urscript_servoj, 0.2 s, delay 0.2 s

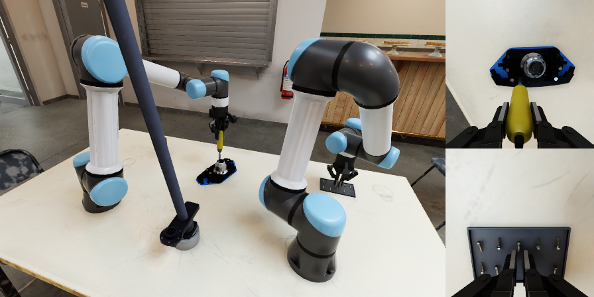R joints -32 9 131 140 90 -31, 488 -525 41, 0 0 -100, 2 100 0, 7. L joints 29 11 101 112 90 98, 472 43 192, 0 0 -100, -94 34 0, 29. Camera -506 -309 682, 83 28 -48, 33 -94 1
servoj([-0.5502, 0.1630, 2.2833, 2.4470, 1.5730, -0.5341]) # right
rq_move(233) # right
servoj([0.4983, 0.1915, 1.7652, 1.9494, 1.5697, 1.7177]) # left
rq_move(167) # left

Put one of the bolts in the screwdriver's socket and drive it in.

rq_move(229) # right
servoj([0.4970, 0.1928, 1.7770, 1.9656, 1.5673, 1.7165]) # left
rq_move(196) # left
